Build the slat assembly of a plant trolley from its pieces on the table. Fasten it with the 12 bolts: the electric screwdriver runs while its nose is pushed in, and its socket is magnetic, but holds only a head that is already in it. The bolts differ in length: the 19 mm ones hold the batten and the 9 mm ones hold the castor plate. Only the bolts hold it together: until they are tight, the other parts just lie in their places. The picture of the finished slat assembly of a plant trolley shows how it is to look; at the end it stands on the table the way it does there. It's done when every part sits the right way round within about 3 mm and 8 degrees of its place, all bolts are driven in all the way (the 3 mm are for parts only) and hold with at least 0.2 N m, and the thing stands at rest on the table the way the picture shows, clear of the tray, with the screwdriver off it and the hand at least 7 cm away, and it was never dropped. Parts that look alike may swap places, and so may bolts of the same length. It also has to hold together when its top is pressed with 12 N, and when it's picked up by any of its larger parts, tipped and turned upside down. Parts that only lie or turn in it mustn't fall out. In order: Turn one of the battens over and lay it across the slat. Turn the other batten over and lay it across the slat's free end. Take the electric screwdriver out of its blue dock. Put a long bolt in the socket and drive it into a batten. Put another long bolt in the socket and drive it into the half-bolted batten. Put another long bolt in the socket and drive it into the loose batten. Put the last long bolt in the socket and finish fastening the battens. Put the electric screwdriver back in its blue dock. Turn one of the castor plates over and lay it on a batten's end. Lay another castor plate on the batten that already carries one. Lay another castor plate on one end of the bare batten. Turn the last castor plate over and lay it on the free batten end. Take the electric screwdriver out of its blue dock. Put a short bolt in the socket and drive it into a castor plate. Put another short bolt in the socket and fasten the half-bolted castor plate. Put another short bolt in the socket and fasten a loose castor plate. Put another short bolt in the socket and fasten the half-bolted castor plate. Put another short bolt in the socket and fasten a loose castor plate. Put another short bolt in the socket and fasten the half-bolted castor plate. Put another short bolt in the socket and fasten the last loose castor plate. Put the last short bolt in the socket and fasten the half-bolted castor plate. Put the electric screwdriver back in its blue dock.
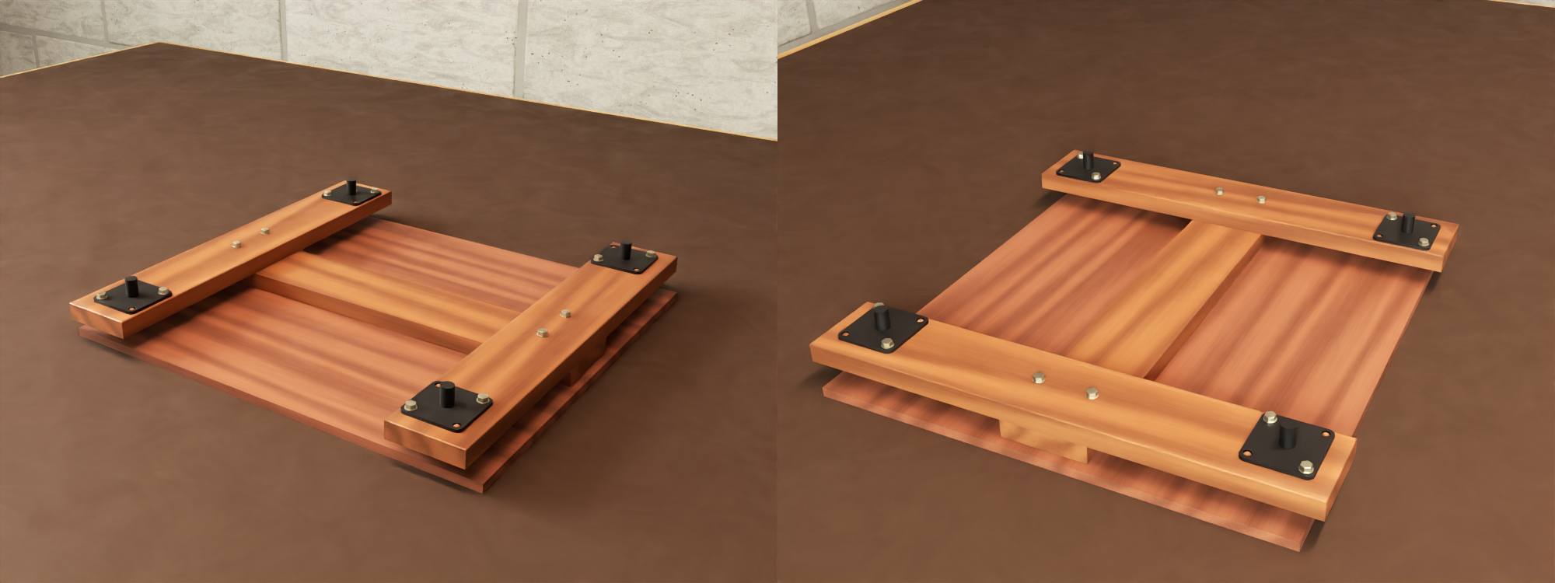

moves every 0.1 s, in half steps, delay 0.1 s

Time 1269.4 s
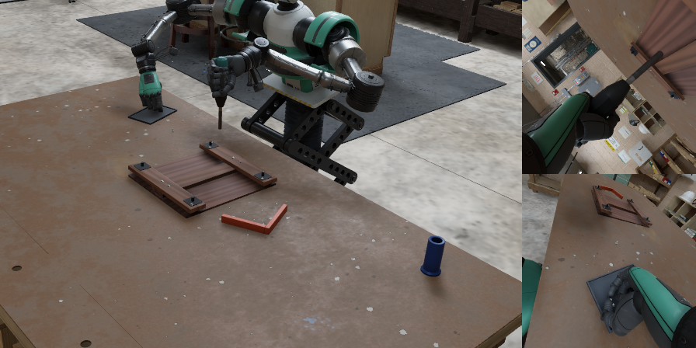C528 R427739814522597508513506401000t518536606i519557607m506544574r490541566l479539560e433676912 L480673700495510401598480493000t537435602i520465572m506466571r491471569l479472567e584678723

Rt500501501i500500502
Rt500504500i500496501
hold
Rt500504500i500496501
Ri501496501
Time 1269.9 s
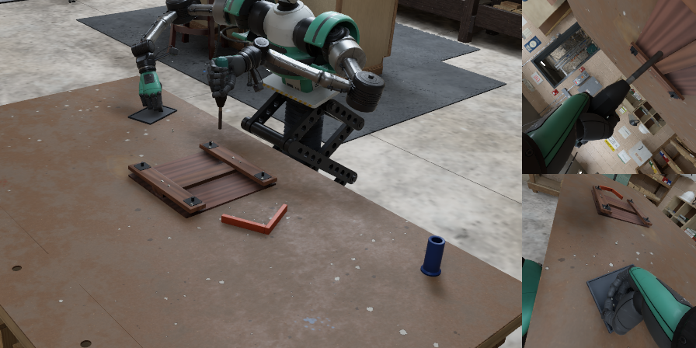C528 R427739814522597508513505401000t518539606i519554607m506544574r490541566l479539560e433676912 L480673700495510401598480493000t537435602i520465572m506466571r491471569l479472567e584678723

Rt500500501i500500501
Rt500500499i500499499m500500499r500500499
Rt500502498i500498498m500500497r500500497l500500497 Ll499487479
Rl501500497
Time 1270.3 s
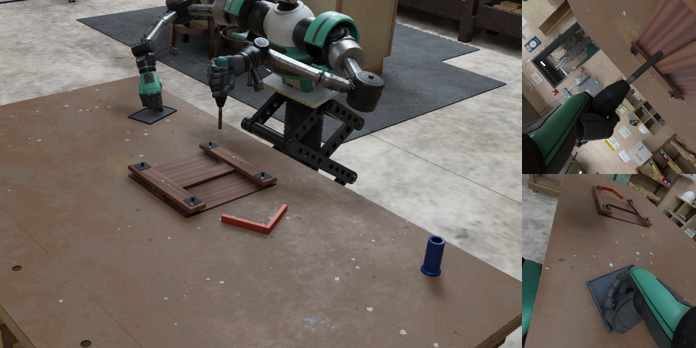C528 R427739814522597508513505401000t518540606i519553607m506544574r490541566l479539560e433676912 L480673700495510401598480493000t537435602i520465572m506466571r491471569l479472567e584678723

Ri500497499m500500497r500500497
Rm500500497r500500497l501501498
Rm500500497l500500498
R500504504m500500497r500500497l500500498
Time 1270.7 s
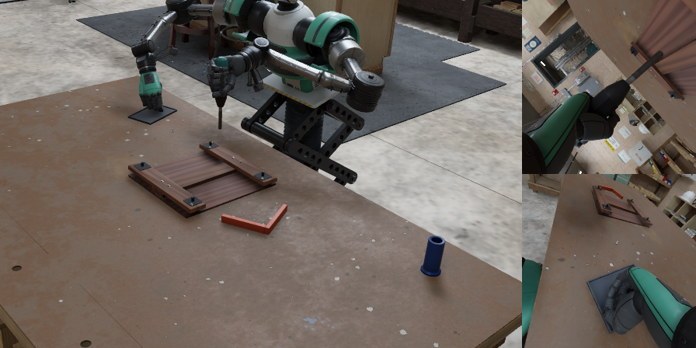C528 R427739814522597508513506401000t518540605i519553607m506544570r490541562l479539556e433676912 L480673700495510401598480493000t537435602i520465572m506466571r491471568l479472567e584678723

Rm500500497l500500498
Rm500500497r500501497 Ll498487480
Rm500500497l500501498
Rm500501498
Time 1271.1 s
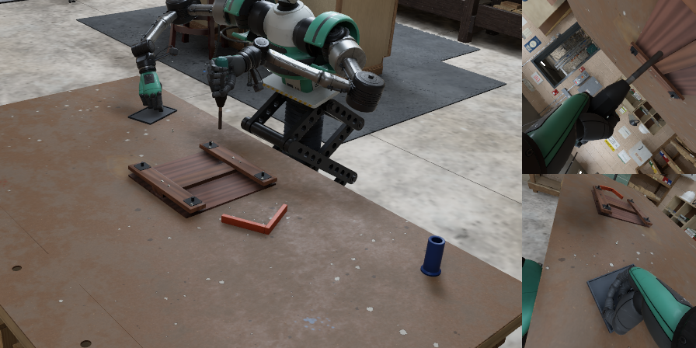C528 R427739814522597508513506401000t518540605i519553607m506544566r490541559l479540554e433676912 L480673700495510401598480493000t537435602i520465572m506466571r491471569l479472567e584678723

Rr500501499l500501499
hold
hold
Lt498494497
hold
hold
hold
hold
hold
hold
hold
hold
hold
Lt497494496
hold
hold
hold
hold
hold
hold
Lt497494497
hold
hold
Lm499489484
hold
hold
hold
hold
hold
hold
hold
hold
Lm500489484
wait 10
Ll498487480
Lm500489483
hold
Li501491480
hold
hold
hold
R501500503 L492500505504504500500
R502492504 L476508513513512498500
R502478501 L455516524523520497500
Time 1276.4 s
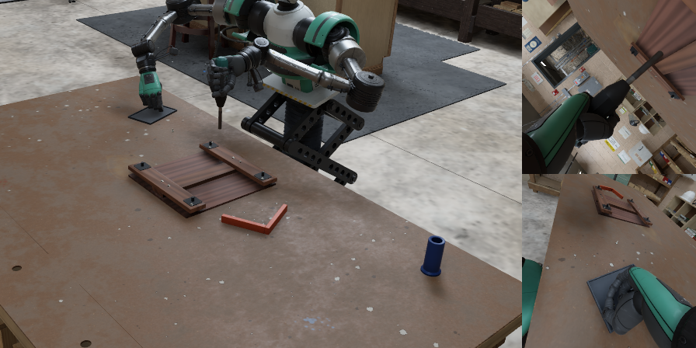C528 R427739814522597508513506401000t518540605i519553607m506545564r490542557l478541552e433676913 L480674701494511401598480492000t536435602i519465572m505466571r491471569l479472567e584678723

R502458497499498502500 L436524536530530497500
R505452491496494502500 L423528543536536498500e465502496
R508466484492490505500 L418530547539538498500
R509482477488486504500i501497498 L418532547539538498500
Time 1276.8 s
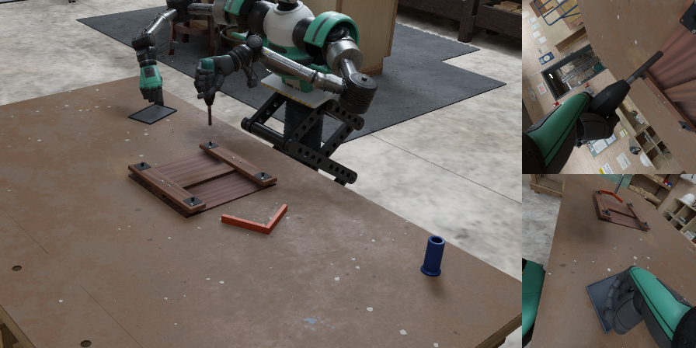C528 R427732813521598508515505401000t518540606i519553607m506545564r490542557l478541552e433674913 L467679707476529407594482470000t536435602i519465572m505466571r491471569l479472567e578679722

R511490474487482506500 L417532548540540499500
R515492472487482506500 L416532547542540497500
R516492470484482507500 L413530548540540496500i502491480
R513494471484482507500 L411532547539540498500
